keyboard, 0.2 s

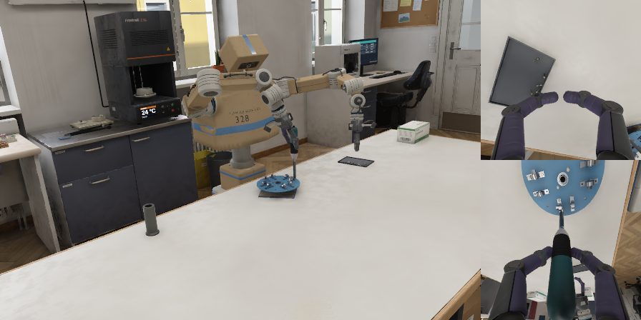R 191 453 1557, 36 92 14, -33 -1 94, 24, tips 0 -19 145, 0 21 146. L 511 565 1765, -4 97 -22, -20 -22 -95, 6, tips 0 12 130, 0 -11 130. Base. Camera 643, -2 31 95, 100 7 0

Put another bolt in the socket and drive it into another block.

R> x15 L> d20 f6 w9 i4 e16 l3
